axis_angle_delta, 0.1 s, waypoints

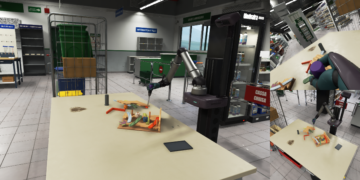R 356 -344 180, 69 62 -38, 69 -71 10, 1, tips 16 38 123, 23 55 124, 6 55 124, -10 43 56, -22 41 51. Base. Camera 1198 1263 573, -38 -90 -22, -92 38 3

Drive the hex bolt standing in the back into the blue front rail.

position: 0.1 0.0 -0.3; rotation: -0.33 -0.92 0.23 0.4; gripper: 0.0; thumb: 0.1 0.8 -0.3; index: -0.1 -0.4 -0.2; middle: 0.0 -0.3 -0.2; ring: 0.0 0.0 0.0; little: 0.1 0.0 0.1
base: 0.0 0.0 0.0
